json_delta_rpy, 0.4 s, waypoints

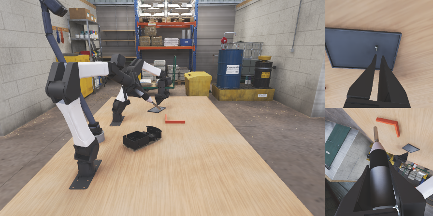R 264 15 254, 58 64 -50, -77 22 -60, 36. L 336 581 41, 5 -2 -100, 56 83 1, 10. Camera 368 -1014 498, 0 96 -30, 100 -1 -1

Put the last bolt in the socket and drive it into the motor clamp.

{"right": {"position": {"x": 0.2, "y": 0.1, "z": 0.2}, "grip": 0.35}, "left": {"position": {"x": 0.0, "y": -5.2, "z": -19.7}, "rotation": {"roll": -0.4, "pitch": 0.7, "yaw": 7.2}, "grip": 0.14}}
